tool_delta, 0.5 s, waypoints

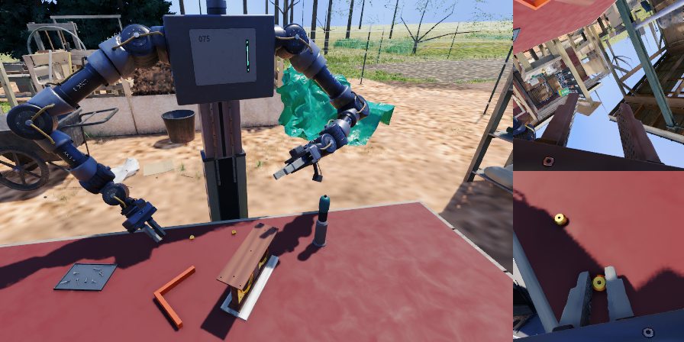R -364 636 685, 61 77 -17, -26 0 -97, 17. L 71 367 655, -71 9 -70, 50 -64 -58, 44. Base. Camera 665, -1 48 88, 100 2 0

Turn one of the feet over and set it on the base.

R554504485502512509484 L485491591500500500500 B500500500
